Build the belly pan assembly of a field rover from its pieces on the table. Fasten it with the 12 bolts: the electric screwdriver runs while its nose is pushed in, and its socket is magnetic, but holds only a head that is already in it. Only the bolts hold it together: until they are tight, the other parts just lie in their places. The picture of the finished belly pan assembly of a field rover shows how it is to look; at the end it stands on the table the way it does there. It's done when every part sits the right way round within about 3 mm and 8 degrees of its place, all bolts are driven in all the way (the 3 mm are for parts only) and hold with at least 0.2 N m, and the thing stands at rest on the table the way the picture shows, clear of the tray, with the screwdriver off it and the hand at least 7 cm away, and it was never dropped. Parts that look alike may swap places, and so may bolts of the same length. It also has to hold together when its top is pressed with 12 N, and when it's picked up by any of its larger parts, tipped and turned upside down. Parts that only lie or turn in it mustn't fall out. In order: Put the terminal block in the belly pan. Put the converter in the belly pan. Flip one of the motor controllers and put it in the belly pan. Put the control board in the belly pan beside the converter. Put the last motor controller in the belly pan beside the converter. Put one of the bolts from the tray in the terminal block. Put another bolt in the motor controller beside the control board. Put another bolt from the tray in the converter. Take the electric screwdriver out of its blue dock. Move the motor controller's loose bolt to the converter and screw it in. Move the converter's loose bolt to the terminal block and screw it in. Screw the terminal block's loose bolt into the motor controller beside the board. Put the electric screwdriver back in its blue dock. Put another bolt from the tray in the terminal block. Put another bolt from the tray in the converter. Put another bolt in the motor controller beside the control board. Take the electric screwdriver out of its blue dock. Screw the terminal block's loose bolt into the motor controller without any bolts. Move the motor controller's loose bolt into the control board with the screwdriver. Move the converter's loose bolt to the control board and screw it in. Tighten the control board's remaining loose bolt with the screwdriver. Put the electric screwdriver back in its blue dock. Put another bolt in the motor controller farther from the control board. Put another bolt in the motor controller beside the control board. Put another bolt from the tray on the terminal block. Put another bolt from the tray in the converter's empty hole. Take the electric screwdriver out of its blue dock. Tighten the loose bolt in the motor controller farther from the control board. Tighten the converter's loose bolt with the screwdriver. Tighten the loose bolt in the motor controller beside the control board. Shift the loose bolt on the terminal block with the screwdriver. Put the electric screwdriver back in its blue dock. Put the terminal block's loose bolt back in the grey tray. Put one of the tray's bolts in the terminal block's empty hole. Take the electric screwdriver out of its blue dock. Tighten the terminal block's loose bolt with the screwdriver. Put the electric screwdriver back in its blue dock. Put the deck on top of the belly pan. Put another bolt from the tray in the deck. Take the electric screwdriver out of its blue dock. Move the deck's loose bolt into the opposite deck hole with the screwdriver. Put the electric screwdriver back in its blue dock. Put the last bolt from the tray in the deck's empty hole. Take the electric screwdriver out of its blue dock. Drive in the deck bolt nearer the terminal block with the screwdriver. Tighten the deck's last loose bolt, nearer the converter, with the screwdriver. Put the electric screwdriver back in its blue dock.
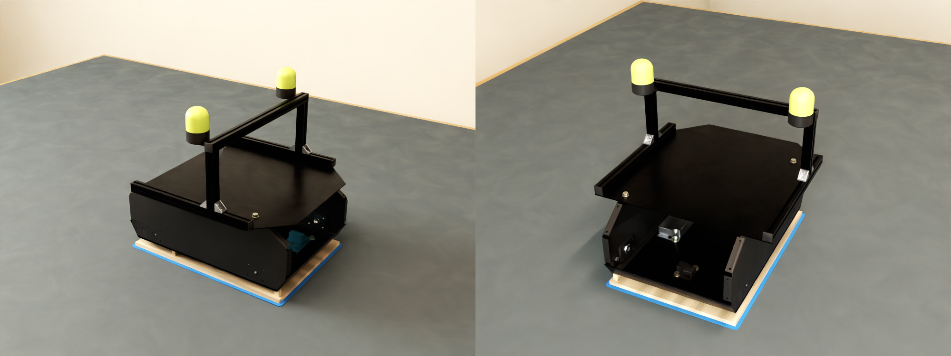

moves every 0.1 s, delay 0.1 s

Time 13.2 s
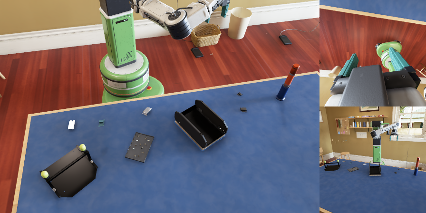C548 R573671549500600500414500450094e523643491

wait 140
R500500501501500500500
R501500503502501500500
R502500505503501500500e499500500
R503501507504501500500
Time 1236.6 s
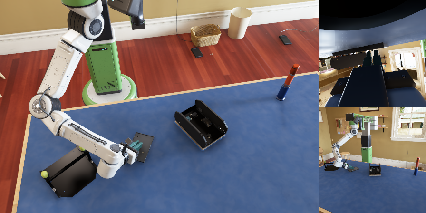C548 R480758419546547575415500552009e391692420

R500502500
hold
R500500500
hold
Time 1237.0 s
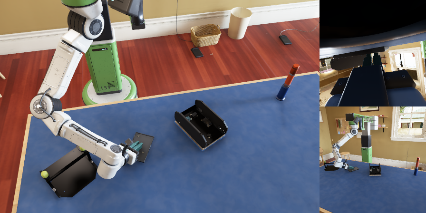C548 R480759420546547575415500552009e391692420

hold
hold
R500500500500500500491
hold
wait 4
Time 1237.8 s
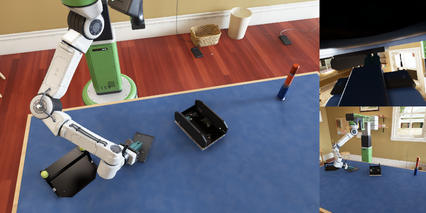C548 R480759420546547575415500552005e391692420

hold
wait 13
R500497501
R502486501498498498500
R504474502495496495500
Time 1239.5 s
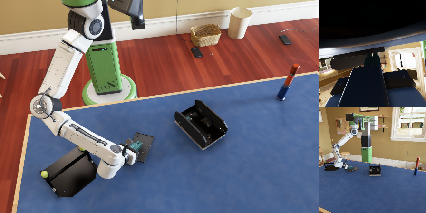C548 R480758420546547575415500552005e390691420

R510470503488492490500
R516473504481488485500
R519476505479486483500e497491494
R519477505479485483500
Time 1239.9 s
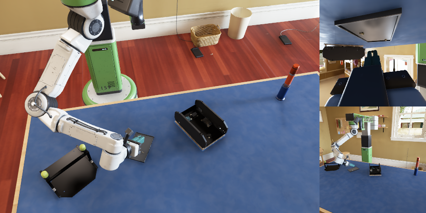C548 R485746421544554571410525537005e387687418

R520480505478483484500
R522483505478482484500
R521486505479482485500
R520487505480481486500
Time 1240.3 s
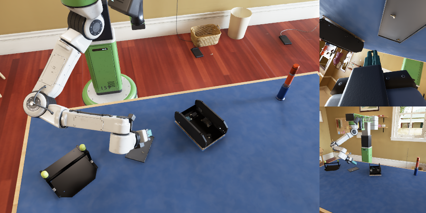C548 R493739423542564564414550506005e389685415

R520489505480480486500
R521491504479480486500
R521493503479480487500e517493487
R521495503480479489500
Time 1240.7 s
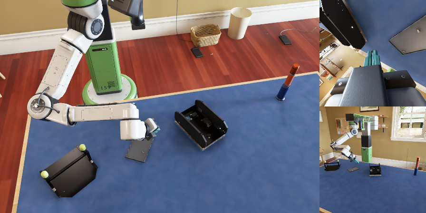C548 R503734425539575553433563461005e397683410

R520496503480478490500
R520497503480477490500
R520498503481476491500
R520499503481476492500
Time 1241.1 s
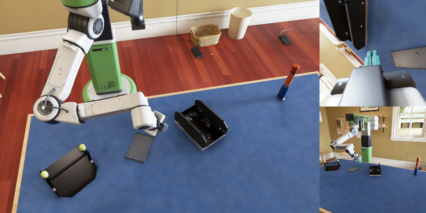C548 R511733426535584542462554425005e406680404

R520499503481476492500
R521499503482475493500e528486488
R522499502482475494500
R522499502482475495500
